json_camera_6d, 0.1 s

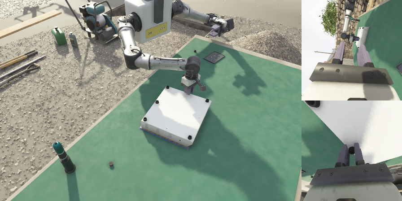R 215 -55 1168, 1 71 70, -78 45 -44, 17. L 427 -470 1415, -77 45 -45, 1 71 70, 36. Base. Camera 878, -1 -71 -70
{"right": {"position": [0.215, -0.055, 1.168], "rotation": [0.629, 0.545, -0.555, -0.778, 0.446, -0.443], "gripper": 0.017}, "left": {"position": [0.427, -0.470, 1.415], "rotation": [-0.641, -0.537, 0.548, 0.006, 0.711, 0.704], "gripper": 0.036}, "base": [0.000, 0.000, 0.000]}

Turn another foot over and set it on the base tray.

{"right": {"position": [0.212, -0.048, 1.178], "rotation": [0.628, 0.547, -0.554, -0.778, 0.445, -0.443], "gripper": 0.000}, "left": {"position": [0.427, -0.470, 1.415], "rotation": [-0.641, -0.537, 0.549, 0.006, 0.711, 0.703], "gripper": 0.036}, "base": [0.000, 0.000, 0.000]}
